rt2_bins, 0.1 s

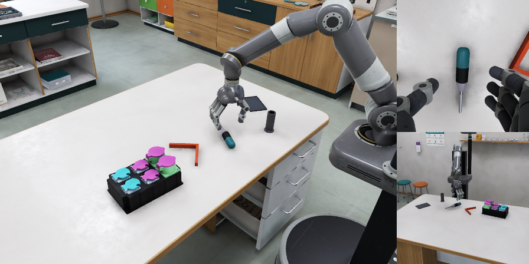R 597 185 119, 0 0 -100, 54 84 0, 87, tips 0 -56 176, 30 54 178, 0 54 178, -30 54 178. Base. Camera -129 1197 915, 55 -61 -57, -74 -67 1

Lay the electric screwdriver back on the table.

0 128 128 128 128 128 128 105 128 128 128 128 128 128 128 128 128 128 128 128 128 128 128
